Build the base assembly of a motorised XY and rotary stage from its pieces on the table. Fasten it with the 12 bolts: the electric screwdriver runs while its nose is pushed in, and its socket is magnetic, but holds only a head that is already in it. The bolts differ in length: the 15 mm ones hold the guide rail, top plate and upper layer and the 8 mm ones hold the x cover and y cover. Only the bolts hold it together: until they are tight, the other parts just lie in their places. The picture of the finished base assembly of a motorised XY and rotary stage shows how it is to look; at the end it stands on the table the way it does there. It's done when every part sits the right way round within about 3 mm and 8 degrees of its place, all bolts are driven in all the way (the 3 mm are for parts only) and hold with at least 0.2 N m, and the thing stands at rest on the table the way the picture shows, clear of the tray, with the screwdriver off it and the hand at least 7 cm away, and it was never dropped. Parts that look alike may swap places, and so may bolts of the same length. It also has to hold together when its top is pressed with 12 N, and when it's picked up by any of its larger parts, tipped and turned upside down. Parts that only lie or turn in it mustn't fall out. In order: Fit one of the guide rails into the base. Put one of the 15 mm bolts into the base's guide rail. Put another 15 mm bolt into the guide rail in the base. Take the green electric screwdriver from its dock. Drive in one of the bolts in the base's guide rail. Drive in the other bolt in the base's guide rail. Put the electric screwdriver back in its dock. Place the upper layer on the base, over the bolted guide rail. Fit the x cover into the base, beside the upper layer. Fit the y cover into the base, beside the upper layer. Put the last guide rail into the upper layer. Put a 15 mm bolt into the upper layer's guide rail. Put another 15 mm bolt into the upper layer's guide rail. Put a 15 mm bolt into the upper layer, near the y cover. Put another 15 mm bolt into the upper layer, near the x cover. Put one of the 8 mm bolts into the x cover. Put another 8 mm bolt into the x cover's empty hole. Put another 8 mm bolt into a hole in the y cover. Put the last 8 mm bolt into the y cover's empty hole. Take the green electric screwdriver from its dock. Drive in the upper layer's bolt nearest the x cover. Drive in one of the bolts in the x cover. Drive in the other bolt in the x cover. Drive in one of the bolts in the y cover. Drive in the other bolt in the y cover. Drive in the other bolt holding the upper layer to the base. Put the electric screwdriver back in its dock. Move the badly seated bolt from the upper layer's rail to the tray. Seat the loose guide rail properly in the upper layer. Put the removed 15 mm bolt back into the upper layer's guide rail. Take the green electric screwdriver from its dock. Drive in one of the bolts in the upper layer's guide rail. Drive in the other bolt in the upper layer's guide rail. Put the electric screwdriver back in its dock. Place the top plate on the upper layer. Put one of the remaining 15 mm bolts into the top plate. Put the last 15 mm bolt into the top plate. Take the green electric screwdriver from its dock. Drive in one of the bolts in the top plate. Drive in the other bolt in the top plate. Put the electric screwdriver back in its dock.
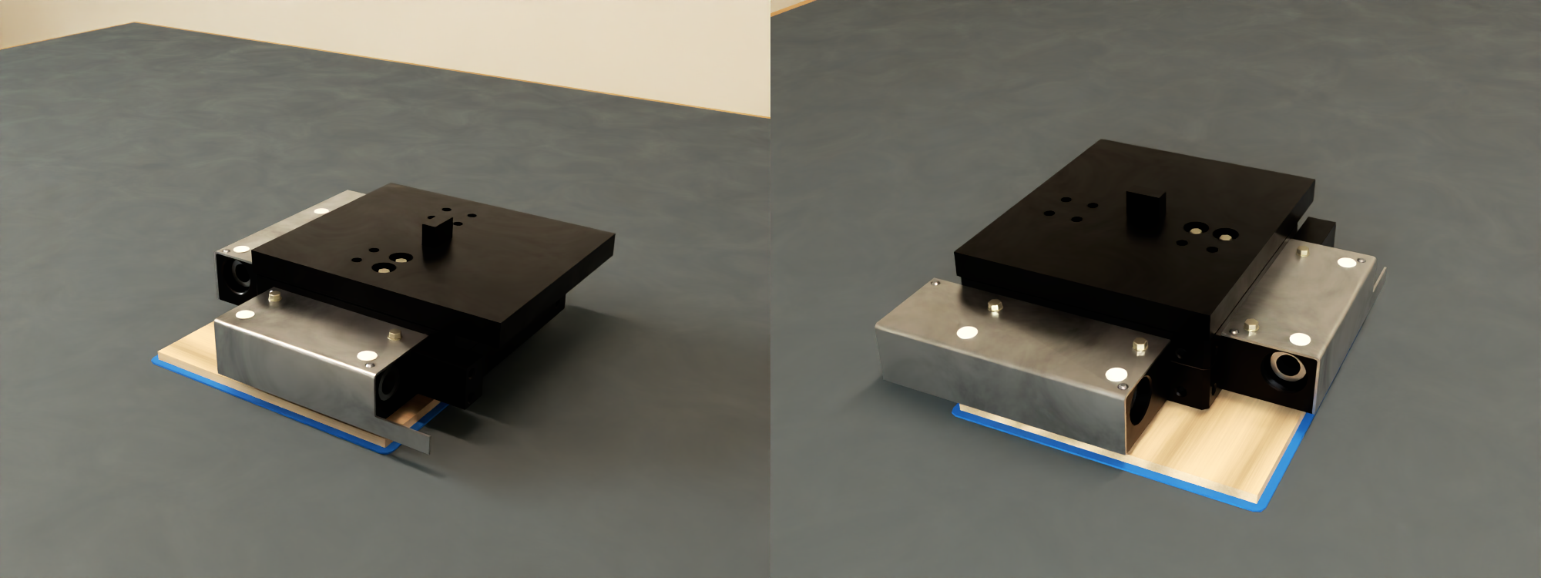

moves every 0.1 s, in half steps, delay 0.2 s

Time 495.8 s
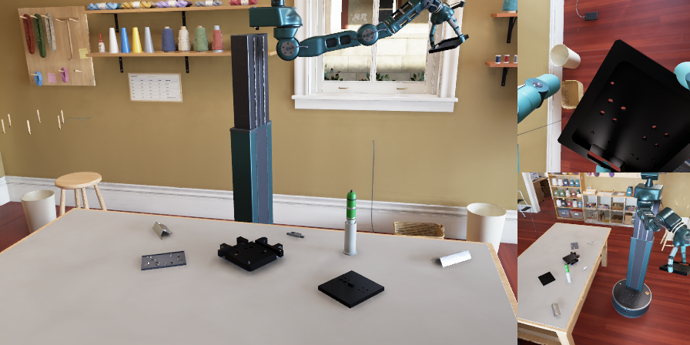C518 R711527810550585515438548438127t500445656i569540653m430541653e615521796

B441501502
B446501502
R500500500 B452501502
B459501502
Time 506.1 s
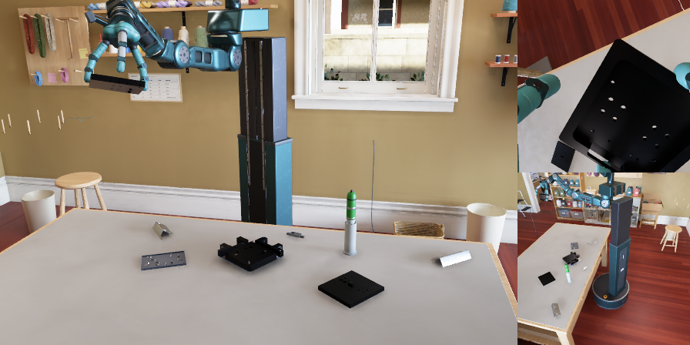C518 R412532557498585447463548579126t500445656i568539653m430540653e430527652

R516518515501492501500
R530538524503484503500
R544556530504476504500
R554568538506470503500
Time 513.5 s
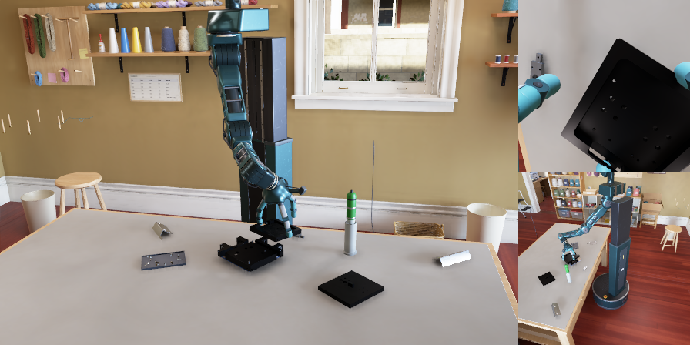C518 R516666630517597516428524435126t500445656i568539653m430540653e480598672

R449492471492506515500
R425504463492506521500
R414508463493504525500
R414506465496504525500
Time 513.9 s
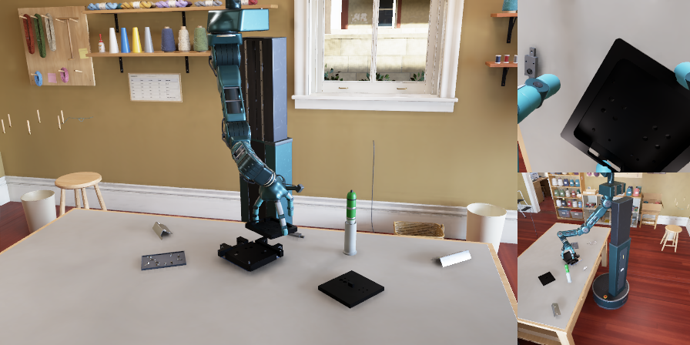C518 R511663627513598513425518436126t500445656i568539653m430540653e478599672

R418506470496504525500
R433504475495502521500
R450504481495502515500
R471502486497502511500
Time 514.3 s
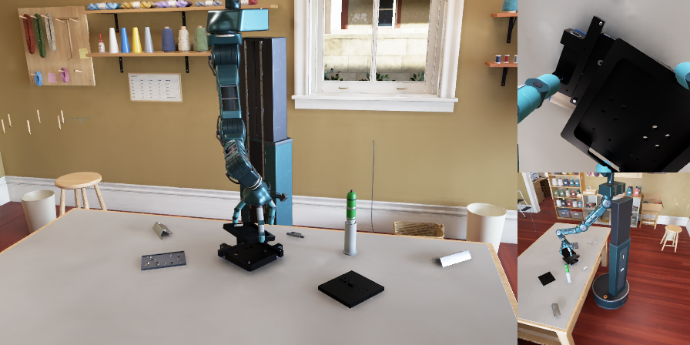C518 R493665619497599510421504438126t500445656i568539653m431540653e474595667

hold
hold
hold
hold
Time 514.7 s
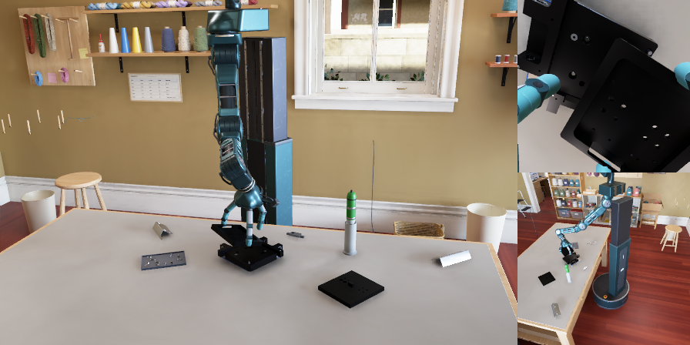C518 R486666616489599509421496439126t500445656i568539653m431540653e473592665

hold
hold
hold
hold
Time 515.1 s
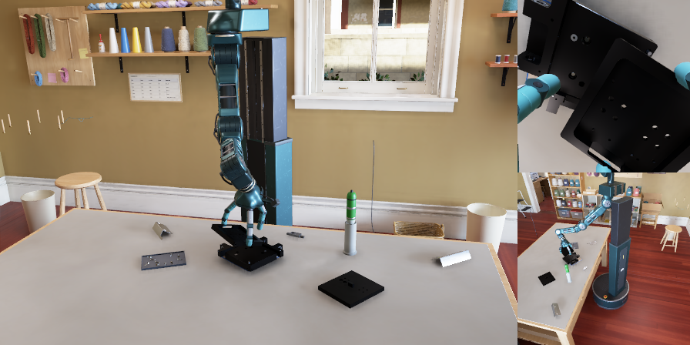C518 R486666616489599508421496439126t500445656i568539653m431540653e473592665

hold
hold
B499500499
R497496500 B498500497
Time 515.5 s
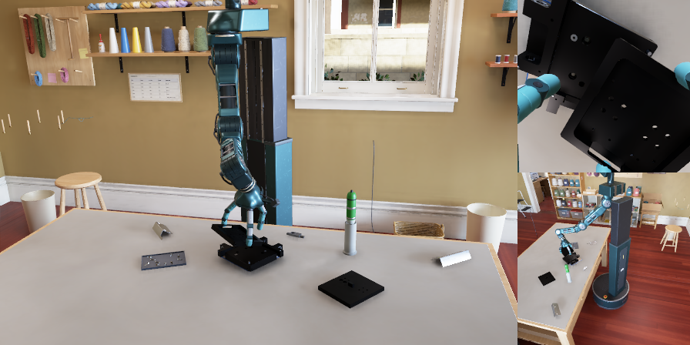C518 R486666616489599508421496439126t500445656i568539653m431540653e473592665

R494496500 B497500495
R493498501 B497500494
R493498501500502500500 B496500493
R494498500 B495500491
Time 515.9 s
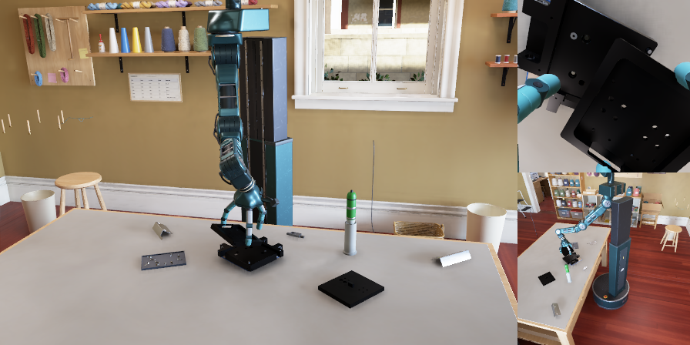C518 R485666617489599508420496440126t500445656i568539653m431540653e473592666

R494498500 B494500490
R494498500499502501500 B494500489
R496496501 B493500488
R496496501 B492500486
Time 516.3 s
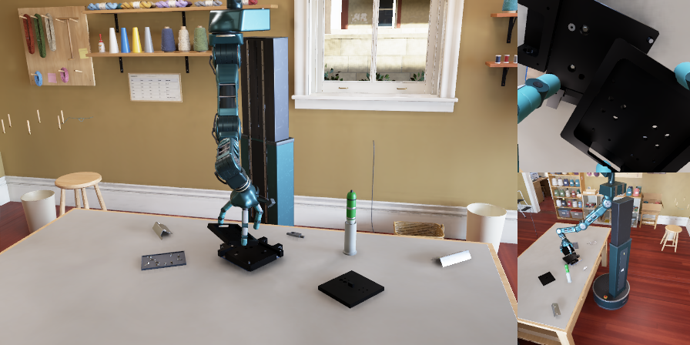C518 R482666618490599509418497442126t500445656i568539653m431540653e471592667

R496498501 B492500485
R494498500 B492500485
R494498500500502500500 B491500484
B490500484
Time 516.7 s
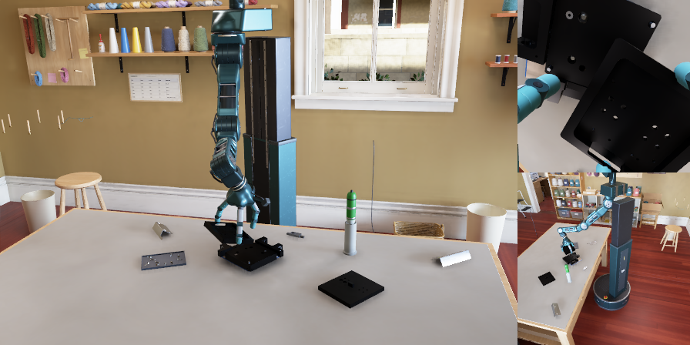C518 R479666620490599509416496446126t500445656i568539653m431540653e470593670

R497498500 B490500483
B489500482
R496496502 B489500481
B489500481
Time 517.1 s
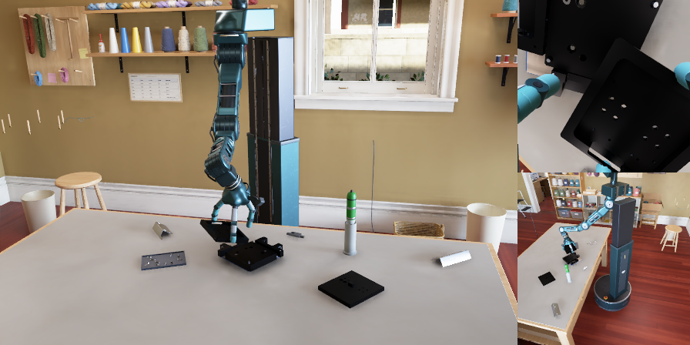C518 R475666623491599510413497451126t500445656i568539653m431540653e469593673

R497498500 B489500481
B489500481
R500498500 B489500481
B489500481
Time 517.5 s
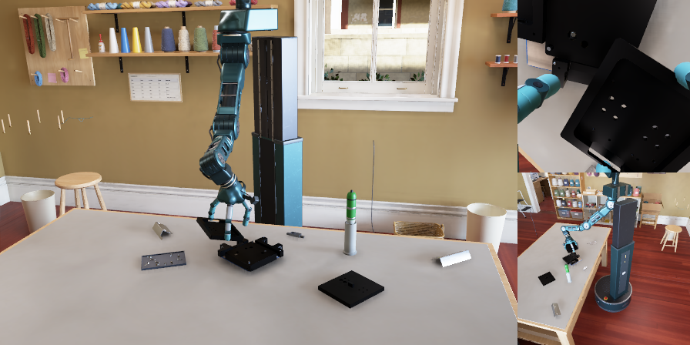C518 R472666627491599510411497455126t500445656i568539653m431540653e469593677

B489500481
B489500481
B489500482
B490500482
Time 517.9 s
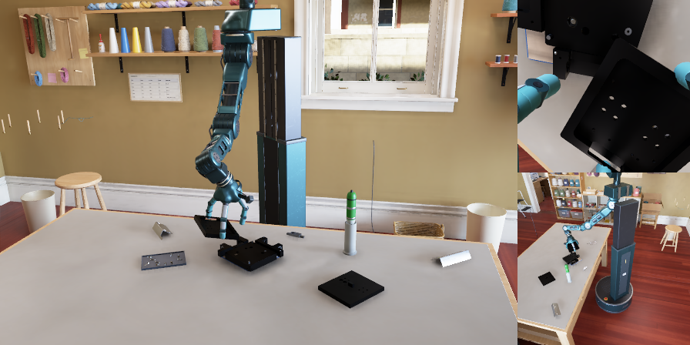C518 R469666631492599511408497460126t500445656i568539653m431540653e468593681

R503498499 B490500483
B491500484
R504498498 B491500485
R504496498 B492500486
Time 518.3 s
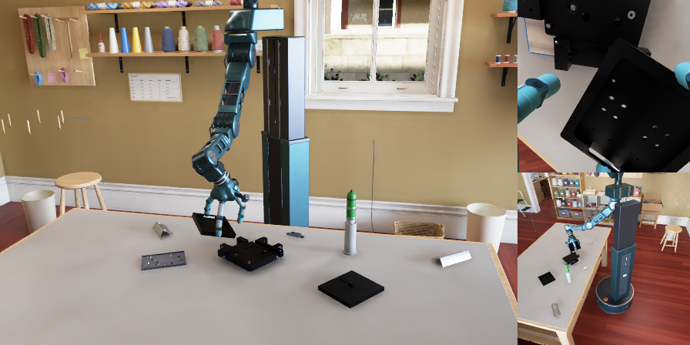C518 R466666635492599511406497465126t500445656i568539653m431540653e468593685

R504498498 B492500487
R504498500499498502500 B493500488
R504498500 B493500489
R504498500 B494500490
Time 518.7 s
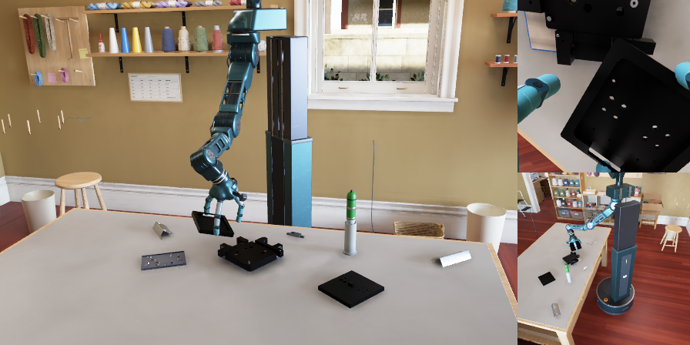C518 R465666637493599512405497469126t500445656i568539653m431540653e469593687

R504498497 B495500491
R504498497 B496500493
R504498497500498500500 B496500495
R505498498 B497500496
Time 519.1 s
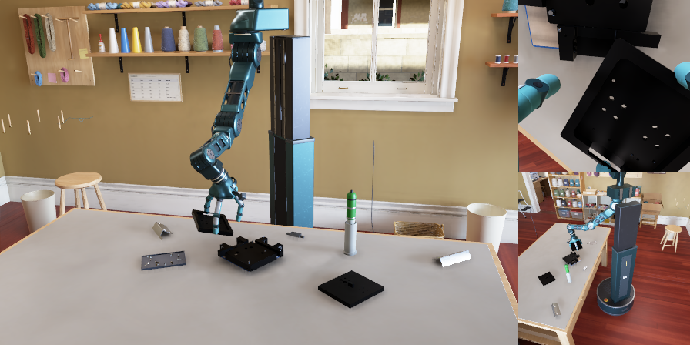C518 R465666639493599511404496471126t500445656i568539653m431540653e470593689

R508496497 B498500497
hold
R505498498499498502500
B500500499
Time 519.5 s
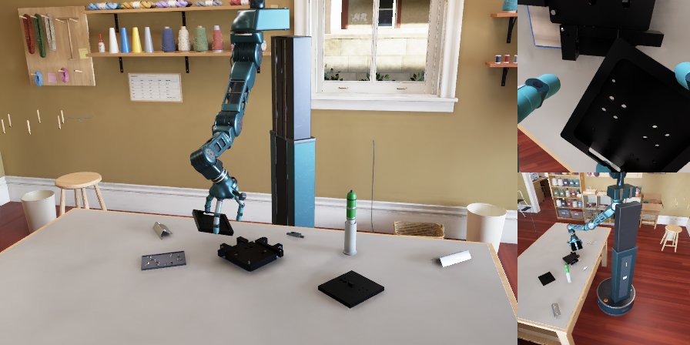C518 R465666640493599512404497471126t500445656i568539653m431540653e470593690

B499500498
B498500496
R497496501 B497500495
R496496503500502500500 B496500494
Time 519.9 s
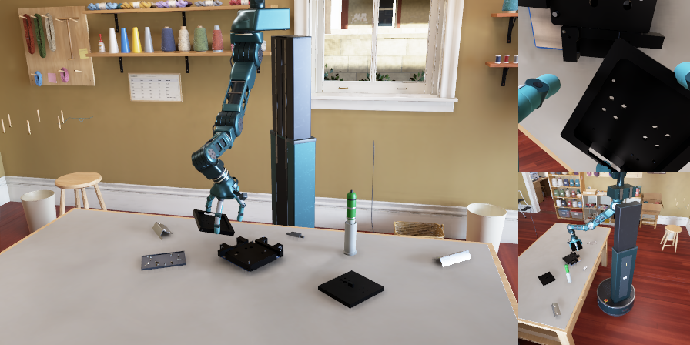C518 R466666640492599511404496471126t500445656i568539653m431540653e471593690

R495498502 B496500493
R495498502 B495500491
R495498502 B495500490
R495498502499502502500 B494500489
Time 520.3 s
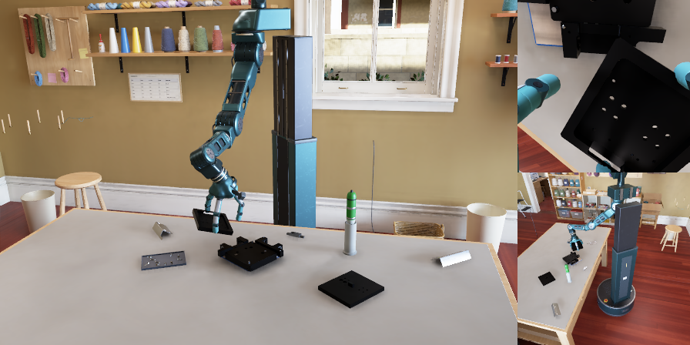C518 R465666641493599512404497473126t500445656i568539653m431540653e471593691

R496498503 B493500489
R497496503 B492500488
R497496503 B492500487
R497498503 B492500485
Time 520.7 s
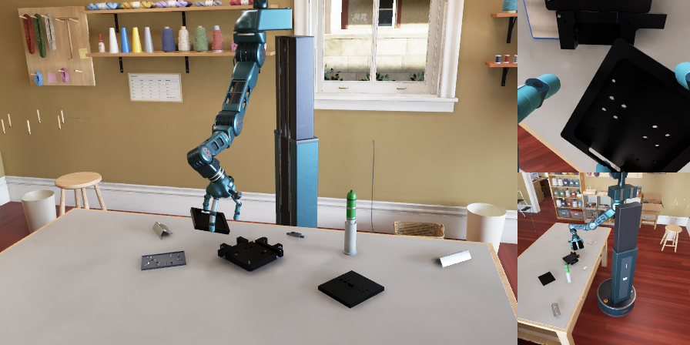C518 R462666644493599512403496477126t500445656i568539653m431540653e471593694

R495498502 B492500485
R495498502500502500500 B491500484
B490500484
R499498502 B490500482
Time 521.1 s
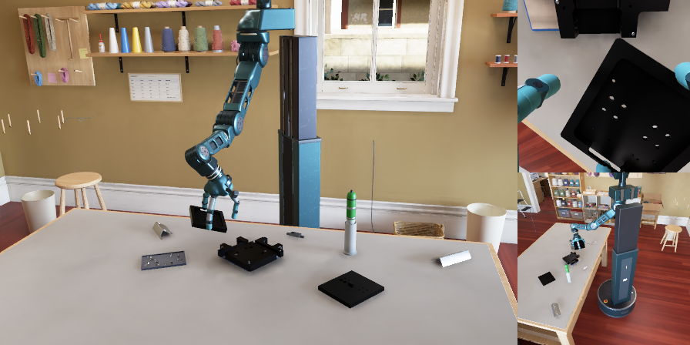C518 R460666647494599512402496481126t500445656i568539653m431540653e471593697

R499498502 B490500482
B489500482
B489500482
B489500481
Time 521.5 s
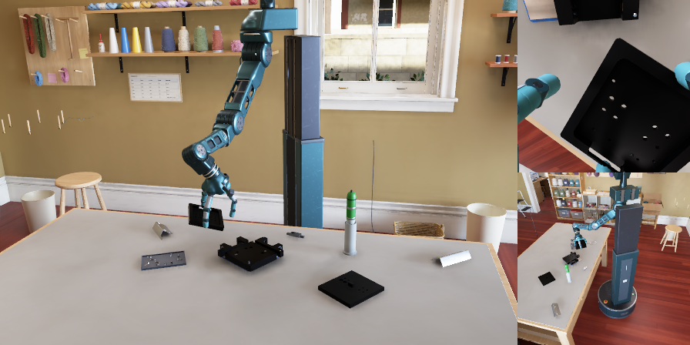C518 R458666652495599512401496486126t500445656i568539653m431540653e471593700

R497496501 B489500481
B489500481
B489500480
B489500480
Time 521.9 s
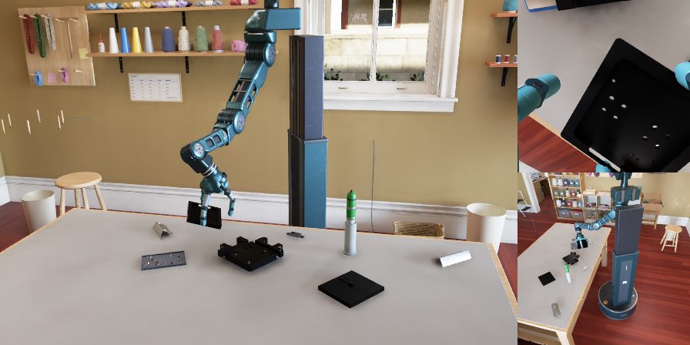C518 R456666656495599513400497492126t500445656i568539653m431540653e472593704

B489500481
B489500481
R502498499 B489500481
B489500481
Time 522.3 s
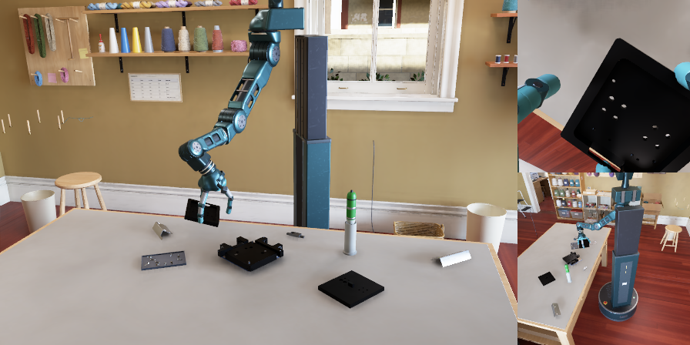C518 R455666661496599513400496497126t500445656i568539653m431540653e473593708

B489500482
B490500483
R502498498 B490500483
B490500484
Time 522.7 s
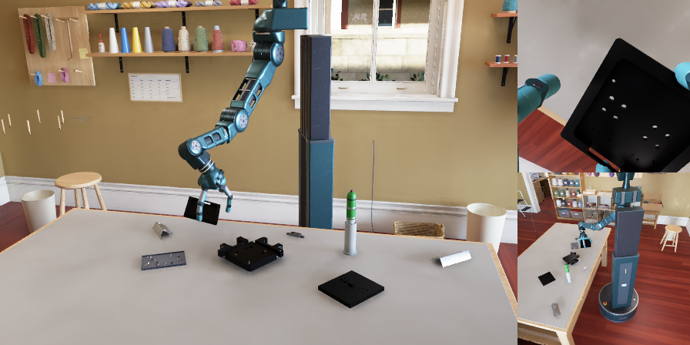C518 R454666665497599513400497502126t500445656i568539653m431540653e475593711

B490500484
R502498498 B491500485
B492500486
R502498498 B493500487
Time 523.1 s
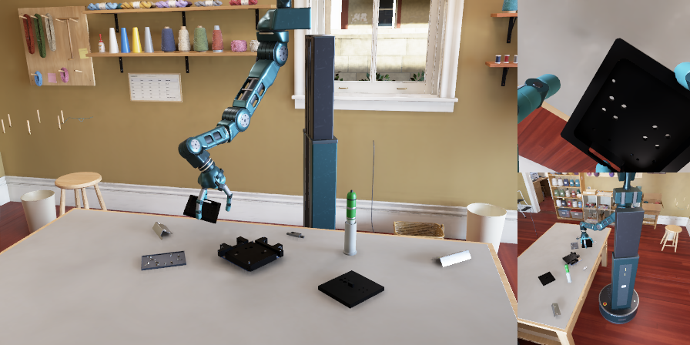C518 R454666669497599513400497507126t500445656i568539653m431540653e476593714

R502498498 B493500488
R502498496500498500500 B493500489
R502496496 B494500490
R502496496 B495500491
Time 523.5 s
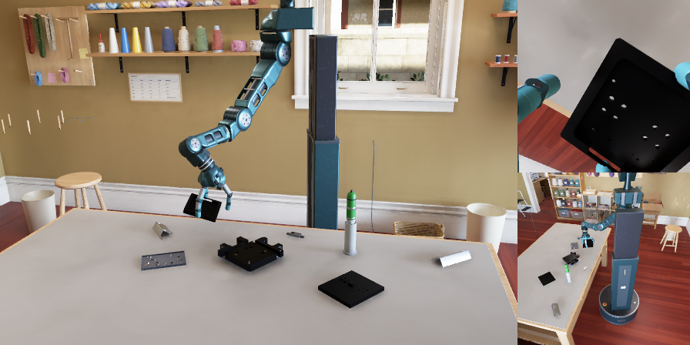C518 R454666672498599513401496511126t500445656i568539653m431540653e478593716

R504498498 B495500492
R502498498500498502500 B495500493
R504498498 B496500494
R504498496 B497500495
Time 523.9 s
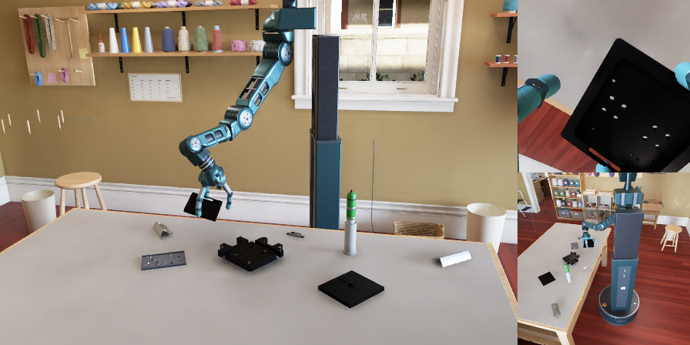C518 R454666674498599513401497513126t500445656i568539653m431540653e479593718

R504498496 B498500497
R502498496 B499500498
R504498496500498500500
R502498498 B497500494
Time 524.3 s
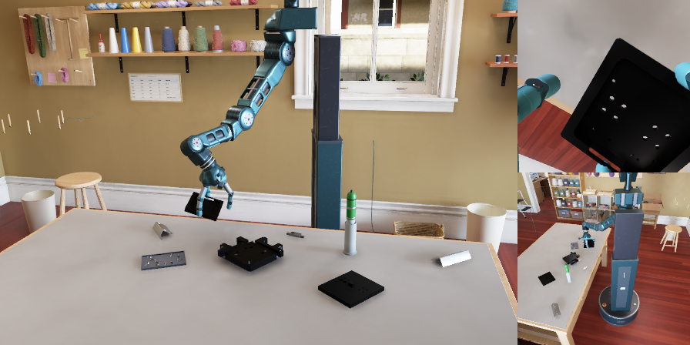C518 R455666675498599513401496513126t500445656i568539653m431540653e480593718

R494496506500502502500 B490500484
R481496521500506502500 B481501468
R473496535500510502500 B473501453
R468496546500514500500 B466502441
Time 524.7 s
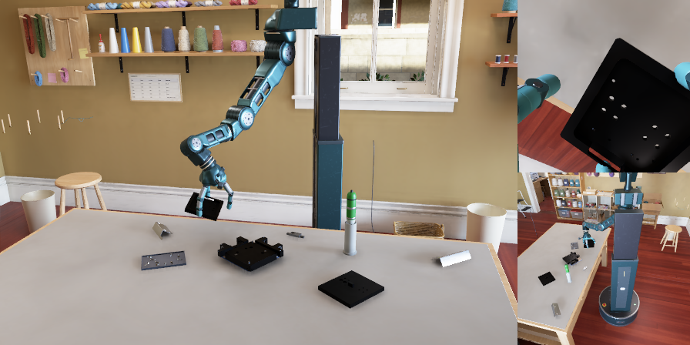C518 R454666676499599513401497515126t500445656i568540653m431540653e481593719

R469496547500514500500 B461503432
R475496542500510502500 B457503425
R482498533502508502500 B455504422
R490498522 B454504422
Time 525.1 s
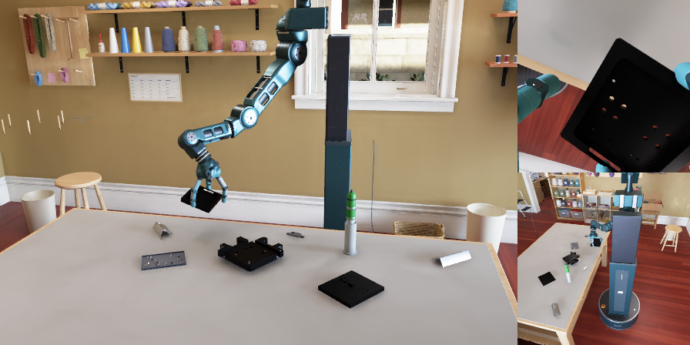C518 R449666698502599513407497538126t500445656i568539653m431540653e485595734

R497498511 B455504424
R501498498 B458503431
R505498483501498502500 B464502439
R505500470500494500500 B470502450
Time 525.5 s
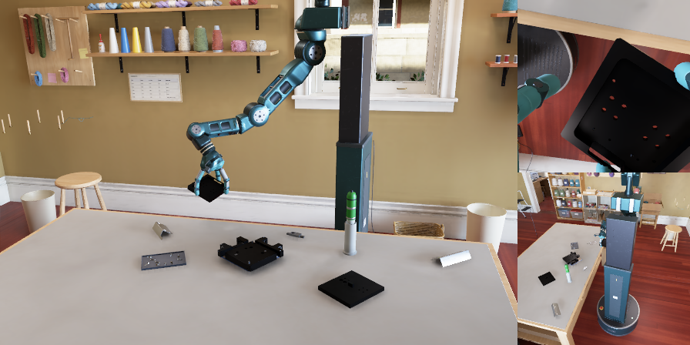C518 R453666724505599513420497560126t500445656i568539653m431540653e497595748

R504500461500492500500 B477501462
R503500453500490500500 B486501477
R506498444501488502500
R506498446501488502500
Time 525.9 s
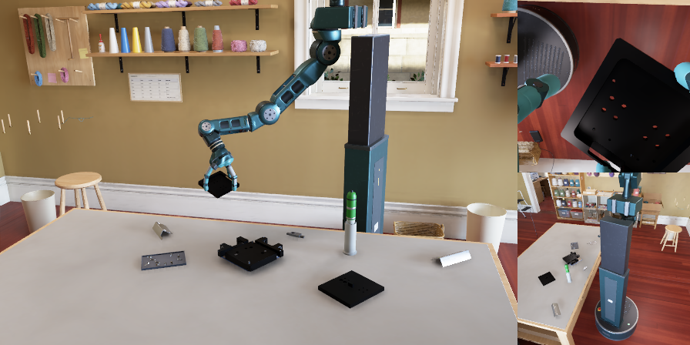C518 R462666731507599512428497569126t500445656i568539653m431540653e508595751

R506500458500490500500 B502501500
R505500476500494500500 B503501499
R503496489 B504501499
R502496496 B505501499
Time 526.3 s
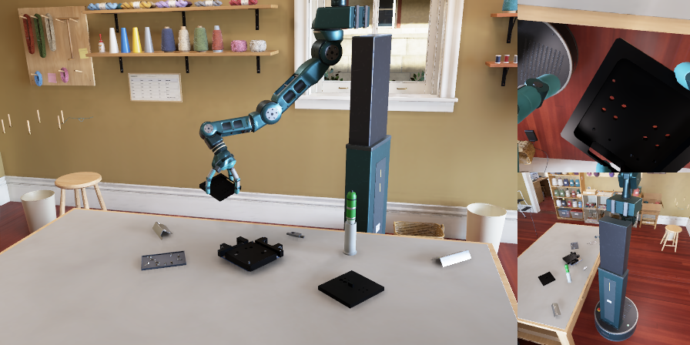C518 R464666722506599513424496565126t500445656i568539653m431540653e508593745

B505501499
B506501499
B507501499
R500498500 B509501499
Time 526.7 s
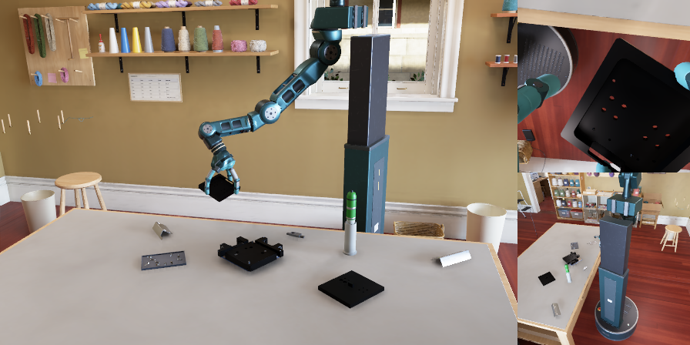C518 R463666722505599512423496564126t500445656i568539653m431540653e507593745

B509501499
B510501499
B510501499
B511501499
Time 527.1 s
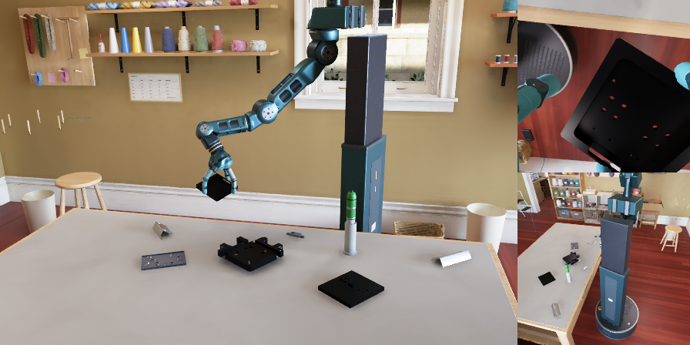C518 R460666723505599512423496564126t500445656i568539653m431540653e504593747

B511501498
B511501499
B511501498
B511501499
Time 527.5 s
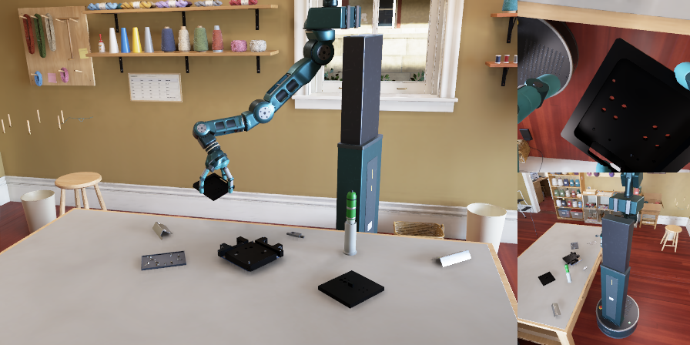C518 R456666726505599512423496564126t500445656i568539653m431540653e501593749

B511501499
B511501499
B511501498
B511501498
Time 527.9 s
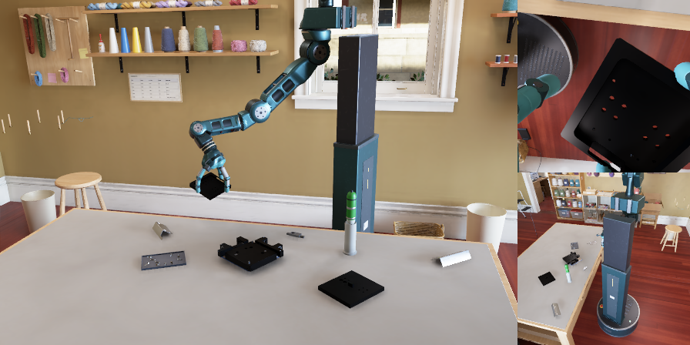C518 R452666728505599512423496564126t500445656i568539653m431540653e497593752

B510500498
B510500498
R501498502 B509500498
B509500499
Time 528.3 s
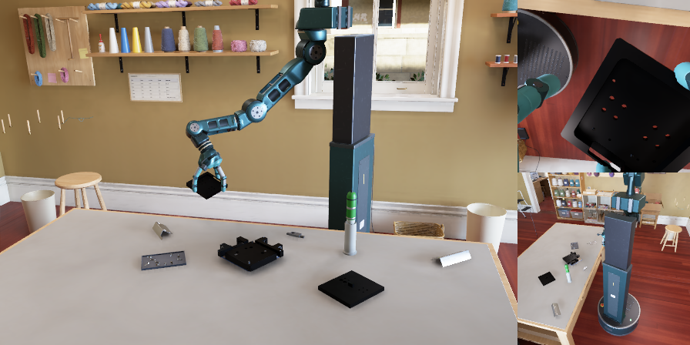C518 R449666730505599512423496564126t500445656i568539653m431540653e493593754

R500498500 B508500500
R501496497500498500500 B507500500
B505500500
B504500500
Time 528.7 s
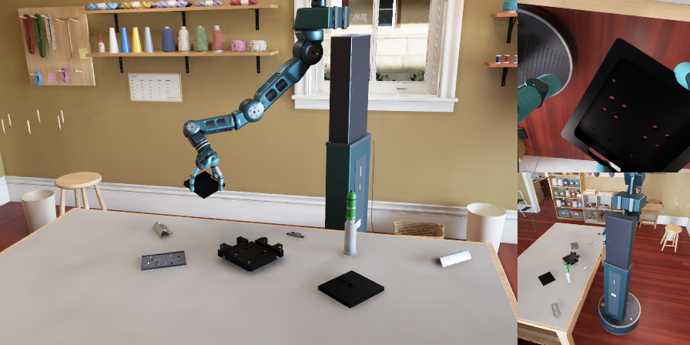C518 R446666733505599512423496564126t500445656i568539653m431540653e490593756

B504500501
R501498497
B502500501
hold
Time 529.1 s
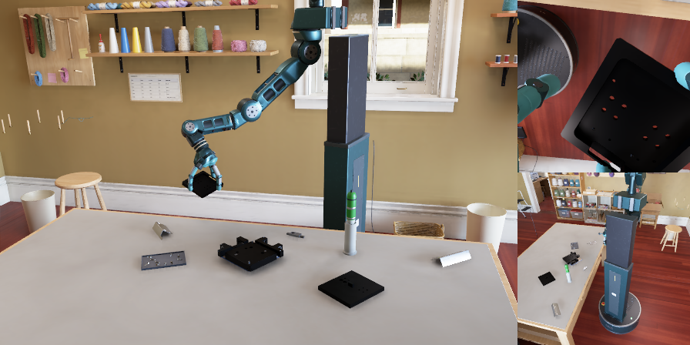C518 R444666734506599512423497563126t500445656i568539653m431540653e488592757

hold
B501500501
B503501501
B504501501
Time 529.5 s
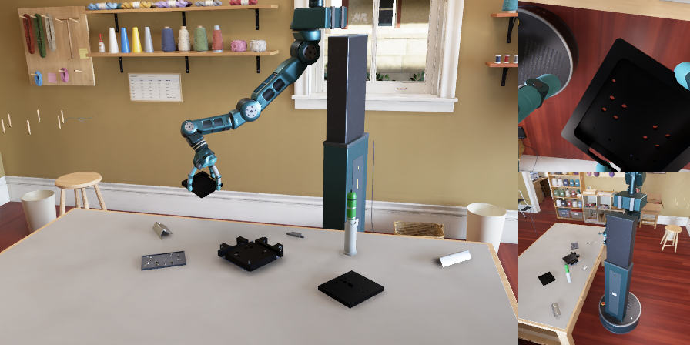C518 R443666734506599512423497563126t500445656i568539653m431540653e488592758

R499498503 B505500500
B505500499
R499498503 B507500499
B507500499
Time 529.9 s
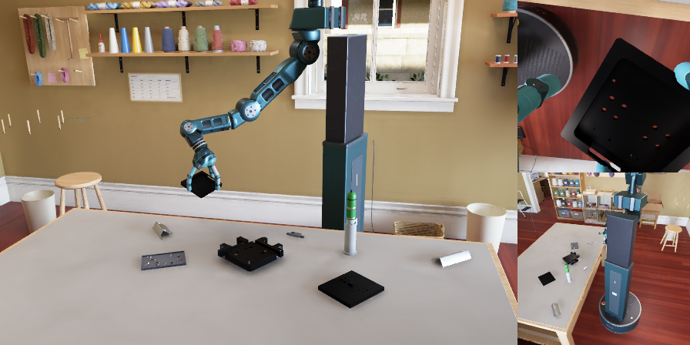C518 R442666734506599512422497563126t500445656i568539653m431540653e487592758

B508500499
B509500499
B510500499
B510500499
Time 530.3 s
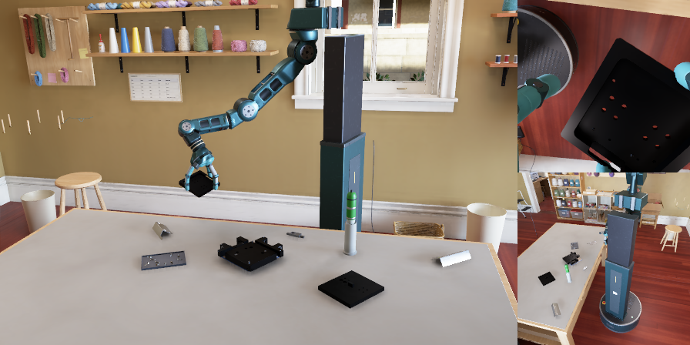C518 R440666736506599512422497563126t500445656i568539653m431540653e484592760

B510500499
B511500499
B512500499
B512500499
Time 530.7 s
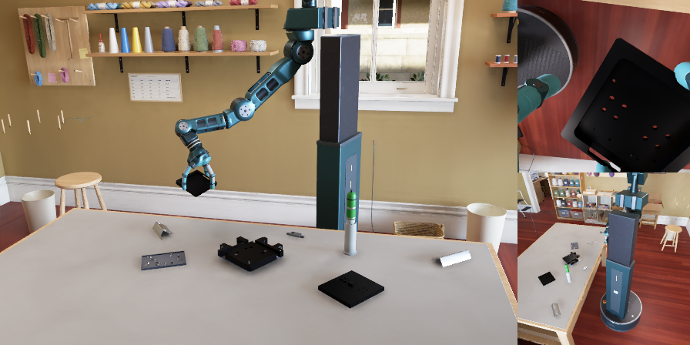C518 R436666738506599512422497563126t500445656i568539653m431540653e481592762

B511500499
B511500500
B511500500
B511500500
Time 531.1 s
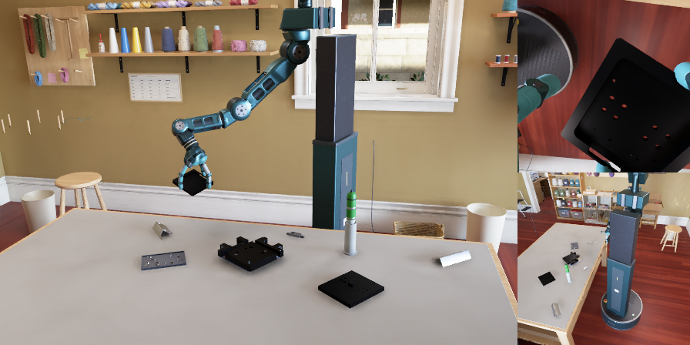C518 R432666741506599512423497563126t500445656i568539653m431540653e477592765

R502498499 B511500500
B510500500
B510500500
B509500500
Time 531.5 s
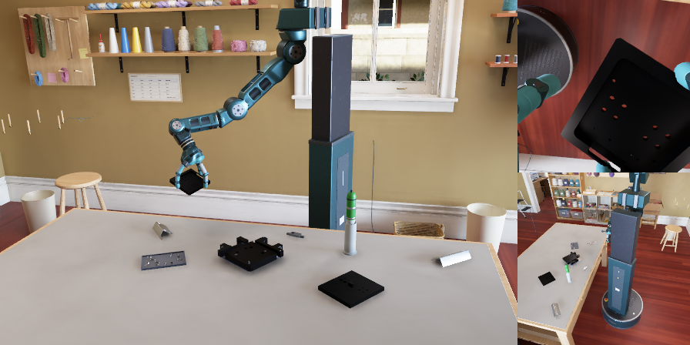C518 R429666743506599512423497563126t500445656i568539653m431540653e473592767

B508500501
B507500501
R499496498 B507500501
B506500500
